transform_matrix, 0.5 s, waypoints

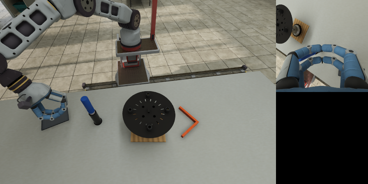R 950 -330 235, 20 43 -88, 39 -86 -33, 0, tips 18 -7 129, 18 7 129, -18 9 130, -18 -9 130. Base. Camera 1235 -47 672, -62 6 -78, 13 99 -3
matrix: 0.899 0.389 0.201 0.950 0.278 -0.861 0.426 -0.330 0.338 -0.327 -0.882 0.235; gripper: 0.000; thumb: 0.018 -0.007 0.129; index: 0.018 0.007 0.129; middle: -0.018 0.009 0.130; ring: -0.018 -0.009 0.130
base: 0.000 0.000 0.000

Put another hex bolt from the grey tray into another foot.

matrix: 0.655 0.726 0.209 0.991 0.395 -0.565 0.724 -0.148 0.644 -0.391 -0.657 0.287; thumb: 0.018 -0.007 0.130; index: 0.018 0.006 0.129; middle: -0.018 0.006 0.129; ring: -0.018 -0.006 0.129
